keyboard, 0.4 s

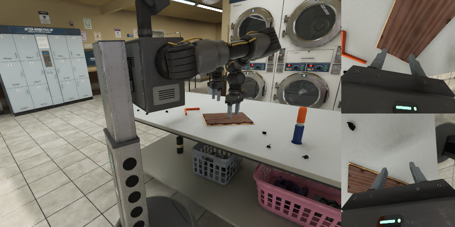R 349 368 1003, -1 100 0, -79 -1 -62, 60. L 309 336 1269, -1 100 -1, 29 0 -96, 60. Base. Camera 492, -2 32 95, 100 5 0

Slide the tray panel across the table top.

R> a14 f36 w65 e24 L> d15 f59 w57 q44 l1
